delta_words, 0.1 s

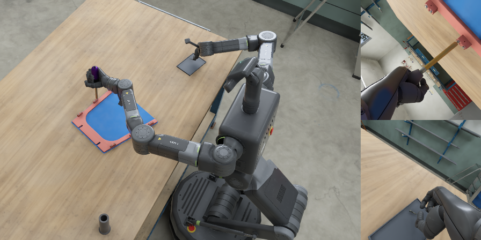R 273 1600 1609, -22 97 9, 27 -3 96, 0, tips 17 36 106, 18 58 108, 7 43 74, -10 41 66, -21 39 59. L -281 1467 1256, -98 9 -16, 15 -14 -98, 0, tips 36 -63 103, 20 -36 71, 5 -34 71, -9 -29 66, -21 -29 65. Base. Camera 1631, 10 80 59, 99 -12 0

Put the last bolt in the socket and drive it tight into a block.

R right 0t500500500i500500500m500500500r500500500l500500501 L up 1 tipaway 0t499498499i501492486m499491486r498488489l500490482 B500500500
